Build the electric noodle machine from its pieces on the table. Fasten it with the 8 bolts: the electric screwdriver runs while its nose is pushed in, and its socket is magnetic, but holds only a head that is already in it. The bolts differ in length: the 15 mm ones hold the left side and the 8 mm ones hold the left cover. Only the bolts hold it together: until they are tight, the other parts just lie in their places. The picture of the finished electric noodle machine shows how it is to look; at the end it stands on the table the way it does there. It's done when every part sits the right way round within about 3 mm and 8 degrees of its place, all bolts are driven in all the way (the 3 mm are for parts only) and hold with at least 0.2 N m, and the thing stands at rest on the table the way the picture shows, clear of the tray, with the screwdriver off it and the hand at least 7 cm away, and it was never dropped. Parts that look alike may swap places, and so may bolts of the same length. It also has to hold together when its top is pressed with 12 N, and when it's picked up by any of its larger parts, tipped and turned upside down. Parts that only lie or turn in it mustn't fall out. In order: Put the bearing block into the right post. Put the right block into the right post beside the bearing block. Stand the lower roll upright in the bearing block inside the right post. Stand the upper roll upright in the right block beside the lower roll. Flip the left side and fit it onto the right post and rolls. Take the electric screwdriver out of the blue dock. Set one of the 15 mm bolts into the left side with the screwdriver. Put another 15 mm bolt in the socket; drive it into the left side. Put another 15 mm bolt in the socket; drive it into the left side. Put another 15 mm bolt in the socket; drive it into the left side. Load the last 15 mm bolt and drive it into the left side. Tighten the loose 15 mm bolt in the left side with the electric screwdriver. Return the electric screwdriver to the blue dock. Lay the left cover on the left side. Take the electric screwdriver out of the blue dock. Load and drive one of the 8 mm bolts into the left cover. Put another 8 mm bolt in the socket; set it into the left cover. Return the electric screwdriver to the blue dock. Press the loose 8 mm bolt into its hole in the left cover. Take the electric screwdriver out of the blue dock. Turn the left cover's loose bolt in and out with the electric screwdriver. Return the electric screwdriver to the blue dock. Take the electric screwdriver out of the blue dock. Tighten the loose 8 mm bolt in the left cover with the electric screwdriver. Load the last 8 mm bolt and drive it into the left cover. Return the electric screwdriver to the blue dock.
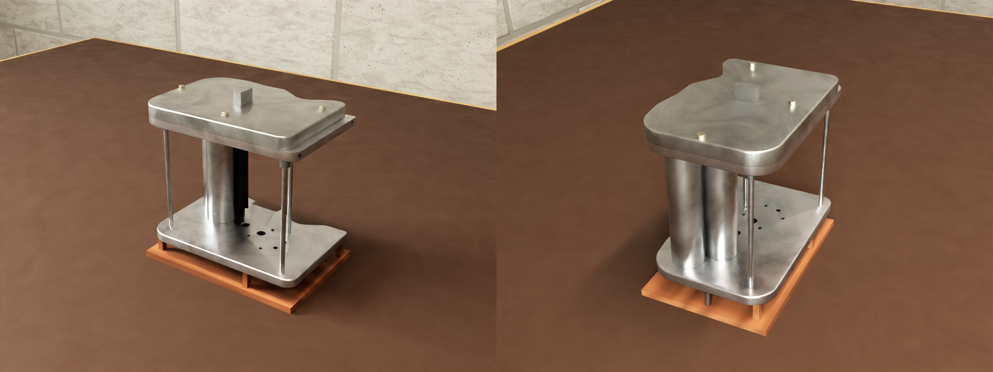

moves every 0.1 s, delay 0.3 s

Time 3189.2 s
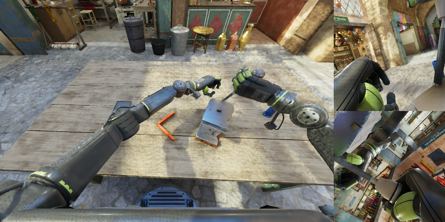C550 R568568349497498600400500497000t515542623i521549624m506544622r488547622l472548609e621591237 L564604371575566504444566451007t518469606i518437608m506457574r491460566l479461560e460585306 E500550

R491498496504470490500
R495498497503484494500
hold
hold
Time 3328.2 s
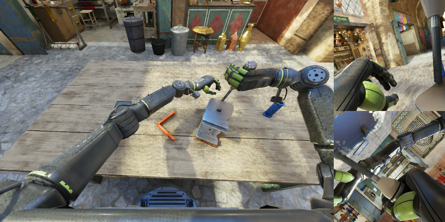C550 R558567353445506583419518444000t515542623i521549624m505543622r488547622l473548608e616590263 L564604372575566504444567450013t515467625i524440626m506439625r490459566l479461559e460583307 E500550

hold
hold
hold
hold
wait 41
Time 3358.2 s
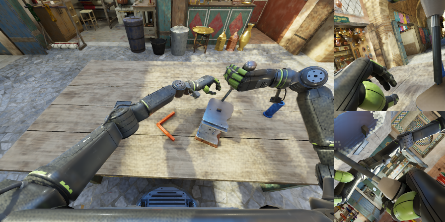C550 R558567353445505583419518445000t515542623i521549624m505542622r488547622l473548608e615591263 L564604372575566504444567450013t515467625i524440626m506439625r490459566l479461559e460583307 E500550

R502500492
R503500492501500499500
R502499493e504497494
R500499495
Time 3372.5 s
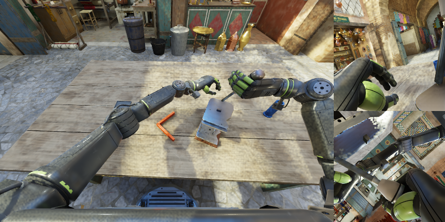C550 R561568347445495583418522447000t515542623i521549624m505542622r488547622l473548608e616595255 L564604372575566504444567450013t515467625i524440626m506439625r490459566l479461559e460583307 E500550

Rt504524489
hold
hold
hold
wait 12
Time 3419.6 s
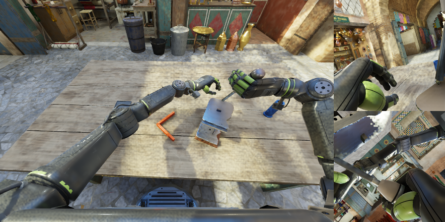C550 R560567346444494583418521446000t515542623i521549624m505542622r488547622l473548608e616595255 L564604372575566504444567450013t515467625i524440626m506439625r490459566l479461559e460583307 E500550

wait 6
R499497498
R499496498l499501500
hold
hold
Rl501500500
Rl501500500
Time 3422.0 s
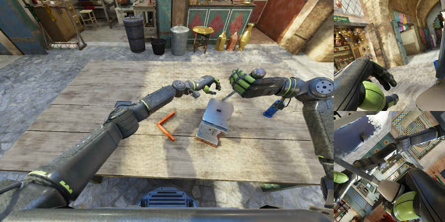C550 R561567346444494583418521446000t515542623i521549624m505542622r488547622l473549608e616595255 L564604372575566504444567450013t515467625i524440626m506439625r490459566l479461559e460583307 E500550

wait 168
Rt505525488
hold
hold
hold
hold
hold
hold
hold
hold
hold
hold
Rt504525489
hold
hold
hold
hold
hold
hold
hold
hold
hold
hold
hold
hold
hold
hold
hold
hold
hold
hold
hold
hold
hold
hold
hold
hold
hold
hold
hold
hold
hold
hold
hold
hold
hold
Rt505526488
hold
hold
hold
hold
hold
hold
hold
hold
hold
hold
hold
Rl500501500
hold
Rt504525488
hold
hold
hold
hold
hold
hold
hold
hold
hold
hold
hold
hold
hold
hold
hold
hold
hold
hold
hold
hold
hold
hold
hold
hold
hold
hold
hold
hold
hold
hold
hold
hold
hold
hold
hold
hold
Rt504525489
hold
hold
hold
hold
hold
hold
hold
hold
hold
hold
hold
R498498500498500499500
R497496505493500498500
R496494510488500496500
R496495511487500495500
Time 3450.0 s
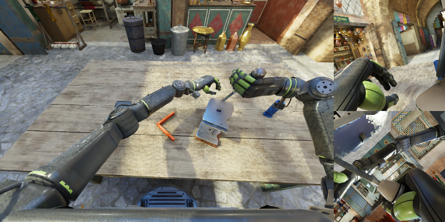C550 R561566346444494583418521446000t515542623i521549624m505542622r488547622l473550608e616595255 L564604372575566504444567450013t515467625i524440626m506439625r490459566l479461559e460583307 E500550

R497499510487500495500e504482516
R496502509487501496500
R496504508489501496500
R497504504494500497500
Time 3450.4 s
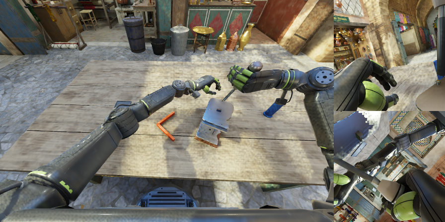C550 R559566349444508582419517443000t515542623i521549624m505542622r488547622l473550608e617589261 L564604372575566504444567450013t515467625i524440626m506439625r490459566l479461559e460583307 E500550

R499502500
R499500498499500500500t505525488
R499499498
hold
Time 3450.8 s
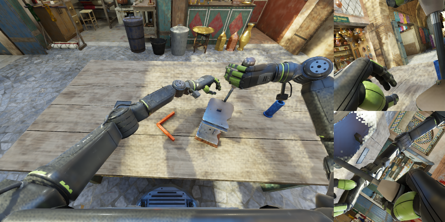C550 R559568353445523581420512442000t515542623i521549624m505542622r488547622l473550608e617584266 L564604372575566504444567450013t515467625i524440626m506439625r490459566l479461559e460583307 E500550

hold
hold
R499498498
hold
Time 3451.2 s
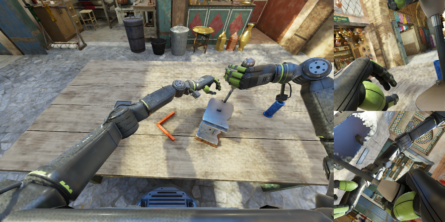C550 R559569353445523580419512442000t515542623i521549624m505542622r488547622l473550608e617585266 L564604372575566504444567450013t515467625i524440626m506439625r490459566l479461559e460583307 E500550

hold
hold
hold
hold
Rt504525489
hold
hold
hold
hold
hold
hold
hold
hold
hold
hold
hold
hold
hold
hold
hold
hold
hold
hold
hold
Rt505525488
hold
hold
hold
hold
hold
hold
hold
hold
hold
hold
hold
hold
hold
hold
Rt504524489
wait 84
Rt505525489
hold
hold
hold
hold
hold
hold
hold
hold
hold
hold
hold
hold
hold
hold
hold
hold
hold
hold
hold
hold
hold
hold
hold
hold
hold
hold
hold
hold
hold
hold
hold
hold
hold
hold
hold
hold
hold
hold
hold
hold
hold
hold
hold
hold
hold
hold
hold
hold
hold
hold
hold
hold
hold
hold
hold
hold
hold
hold
hold
hold
hold
hold
hold
hold
hold
hold
hold
hold
hold
hold
R498498500
R497498502
R497498502
hold
hold
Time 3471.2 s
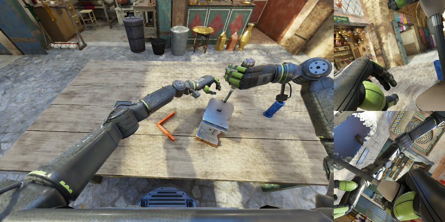C550 R559569353445523580419512442000t515542623i521549624m505542622r488547622l473550608e617585266 L564604372575566504444567450013t515467625i524440626m506439625r490459566l479461559e460583307 E500550

hold
hold
hold
hold
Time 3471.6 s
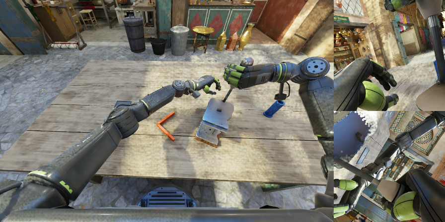C550 R562568354444523580420512441000t515542623i521549624m505542622r488547622l473550608e621583268 L567603372575566505445567450013t515467625i524440626m506439625r490459566l479461559e464582306 E500550

hold
hold
hold
Rt504525488
hold
hold
hold
Rt504525489
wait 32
R498498499
R497498500
hold
hold
hold
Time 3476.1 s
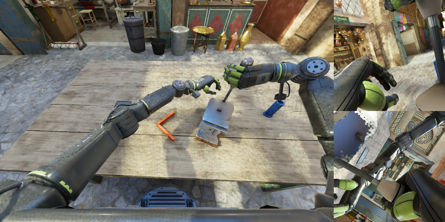C550 R558569354445523580420512442000t515542623i521549624m505542622r488547622l473550608e617585267 L564604372575566504444567450013t515467625i524440626m506439625r490459566l479461559e460583307 E500550

Rt505525488
hold
R499498499
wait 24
Rl501501500
hold
hold
hold
Rl499501500
hold
hold
hold
hold
hold
hold
hold
hold
hold
hold
Rt504525489
R499498500
R498498500
R498498500
hold
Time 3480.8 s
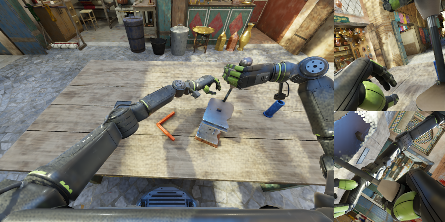C550 R558569354445523580420512442000t515542623i521549624m505542622r488547622l473552608e616585267 L564604372575566504444567450013t515467625i524440626m506439625r490459566l479461559e460583307 E500550

hold
hold
hold
hold
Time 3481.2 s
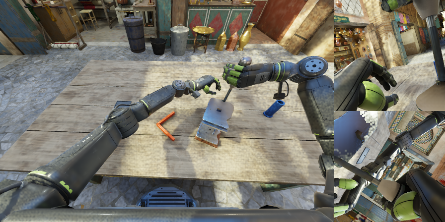C550 R558569355445523580420512442000t515542623i521549624m505542622r488547622l473552608e616585268 L564604372575566504444567450013t515467625i524440626m506439625r490459566l479461559e460583307 E500550

hold
hold
hold
hold
hold
hold
hold
Rt505525488
hold
hold
hold
hold
hold
hold
hold
hold
hold
hold
hold
hold
hold
hold
hold
hold
hold
hold
hold
Rl501500500
hold
hold
hold
Rl499501500
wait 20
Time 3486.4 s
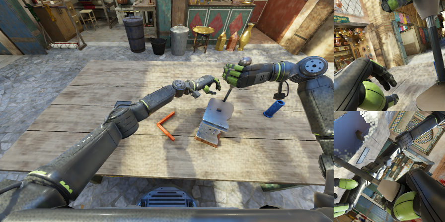C550 R558569355445523580420512442000t515542623i521549624m505542622r488547622l472553609e616585268 L564604372575566504444567450013t515467625i524440626m506439625r490459566l479461559e460583307 E500550

hold
hold
hold
hold
hold
hold
hold
hold
hold
hold
hold
hold
hold
hold
hold
hold
hold
hold
hold
Rt505524489
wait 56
Rl501500500
hold
hold
hold
hold
hold
hold
hold
hold
hold
hold
hold
hold
hold
hold
hold
hold
hold
hold
hold
hold
hold
hold
hold
hold
hold
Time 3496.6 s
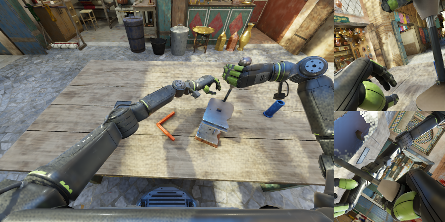C550 R558569355445523580420512442000t515542623i521549624m505542622r488547622l473554609e616585268 L564604372575566504444567450013t515467625i524440626m506439625r490459566l479461559e460583307 E500550

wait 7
R499498497
R500498496
R501498495
R501497495
R500495496
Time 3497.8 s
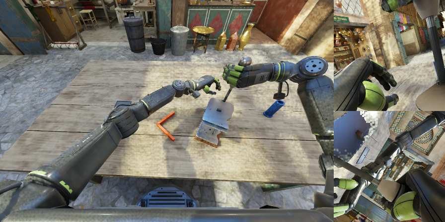C550 R557569354445523580420512442000t515542623i521549624m505542622r488547622l473554609e616585267 L564604372575566504444567450013t515467625i524440626m506439625r490459566l479461559e460583307 E500550

R499494497
R499495498
R499497499
hold
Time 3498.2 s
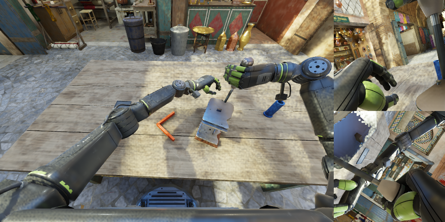C550 R558568353445523580419512442000t515542623i521549624m505542622r488547622l473554609e617585266 L564604372575566504444567450013t515467625i524440626m506439625r490459566l479461559e460583307 E500550

hold
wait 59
R500497497501500501500
R504495494505499505500
R505495492509499507500
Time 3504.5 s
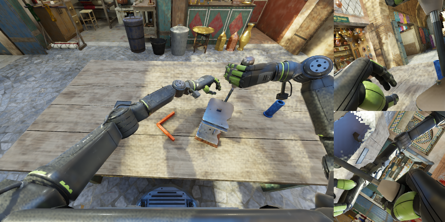C550 R558568353445523580419512442000t515542623i521549624m505542622r488547622l473554609e617585266 L564604372575566504444567450013t515467625i524440626m506439625r490459566l479461559e460583307 E500550

R503497491510499506500e499512486
R500499492510500504500
R500500493509500502500
R500500494506500501500
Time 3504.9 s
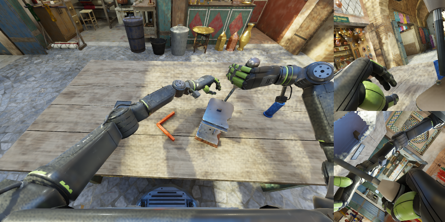C550 R560566351443511581419511442000t515542623i521549624m505542622r488547622l473554609e617587263 L564604372575566504444567450013t515467625i524440626m506439625r490459566l479461559e460583307 E500550

R500499497503500500500
hold
hold
hold
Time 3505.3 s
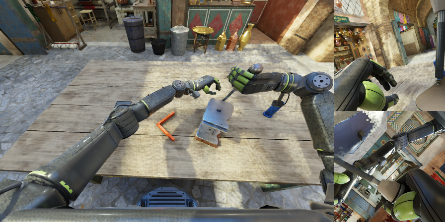C550 R561567349443500582419515444000t515542623i521549624m505542622r488547622l473554609e616592259 L564604372575566504444567450013t515467625i524440626m506439625r490459566l479461559e460583307 E500550

R498498498
hold
Ri498476486
hold
hold
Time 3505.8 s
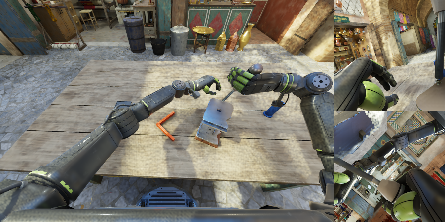C550 R560567349443500582419515444000t515542623i521549624m505542622r488547622l473554609e616592259 L564604372575566504444567450013t515467625i524440626m506439625r490459566l479461559e460583307 E500550

hold
hold
hold
hold
hold
hold
hold
hold
hold
hold
hold
hold
hold
hold
hold
hold
hold
hold
hold
hold
hold
hold
hold
hold
hold
Rt504524489
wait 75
Rt503524489
R498498499
R496499499
hold
hold
hold
hold
hold
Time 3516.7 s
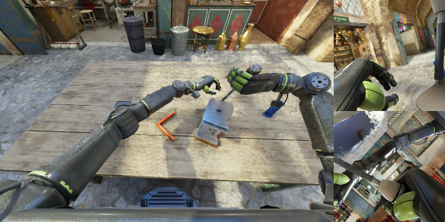C550 R560567349443500582419515444000t515542623i521549624m505542622r488547622l473554609e616593259 L564604372575566504444567450013t515467625i524440626m506439625r490459566l479461559e460583307 E500550

Rl499500500
hold
hold
Rl501500500
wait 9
Rl499500500
hold
hold
Rl501500500
hold
hold
hold
hold
hold
hold
hold
Rl499500500
hold
hold
Rl501500500
hold
hold
hold
hold
hold
Rl499500500
hold
hold
Rl501500500
hold
hold
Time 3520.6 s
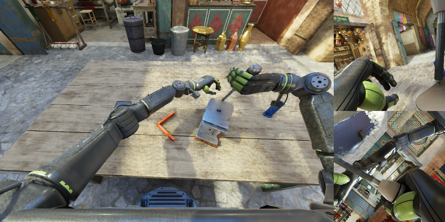C550 R560567349443500582419515444000t515542623i521549624m505542622r488547622l473554609e616593259 L564604372575566504444567450013t515467625i524440626m506439625r490459566l479461559e460583307 E500550

hold
hold
hold
Rl499500500
hold
hold
Rl501499500
hold
hold
hold
hold
Ri498476486
hold
hold
hold
hold
hold
Rl499500500
hold
hold
Rl501500500
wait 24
Rl499500500
hold
hold
Rl501500500
hold
hold
hold
hold
hold
hold
hold
hold
hold
hold
hold
hold
hold
hold
hold
hold
hold
hold
hold
R499499499 L499500498e500498502
R499500499
hold
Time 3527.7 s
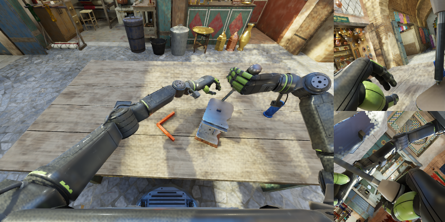C550 R560567349443500582419515444000t515542623i521549624m505542622r488547622l473553609e616593259 L564604372575566504444567450013t515467625i524440626m506439625r490459566l479461559e460583307 E500550

hold
R499498498
hold
hold
